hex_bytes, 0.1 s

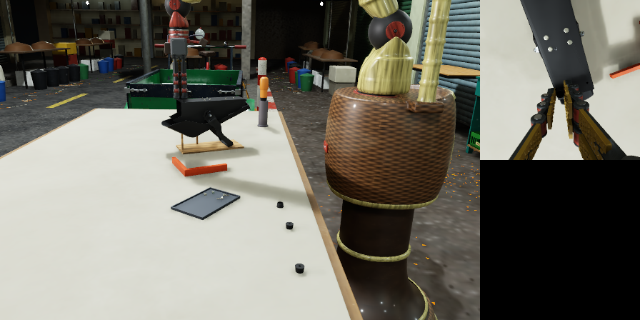R -198 206 1336, 0 100 0, 10 0 -100, 13. Base. Camera 400, 0 31 95, 100 -1 0

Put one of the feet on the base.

801800812800800800F10800800800
